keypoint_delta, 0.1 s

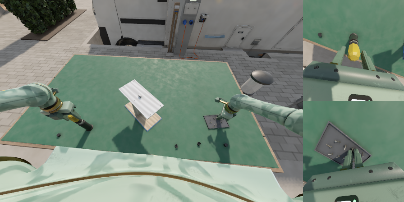R 473 658 291, 0 100 -1, 54 0 84, 8. L -422 503 222, 0 100 0, 99 0 13, 48. Base. Head 5 57. Camera 676, 0 84 55, 100 0 0

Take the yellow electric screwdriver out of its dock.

R500503500497501496502501504 L500525500501499502501499502 B500500500
